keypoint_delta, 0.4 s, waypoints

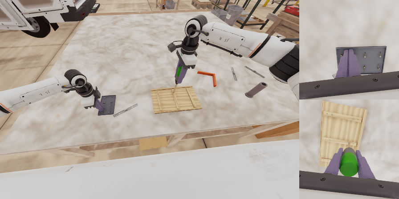R 167 409 431, -1 100 1, -14 -1 99, 38. L -303 548 307, 0 100 1, -21 0 98, 2. Base. Camera 563, 0 82 57, 100 0 0

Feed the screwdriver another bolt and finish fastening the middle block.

R501497500498499509501500489 L500502500501500496499500505
